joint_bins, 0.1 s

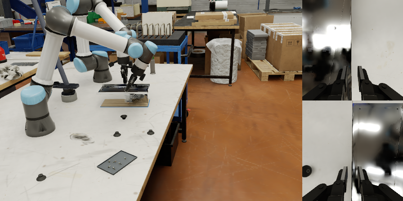R joints 24 24 91 83 82 13, 440 -70 132, -52 -9 -85, -16 99 0, 19. L joints 31 3 120 124 90 40, 377 67 135, 1 -2 -100, -15 99 -2, 19. Camera 982 -1584 703, -24 89 -38, 97 24 -4

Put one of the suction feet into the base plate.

129 128 118 118 127 129 108 121 119 130 121 128 121 63
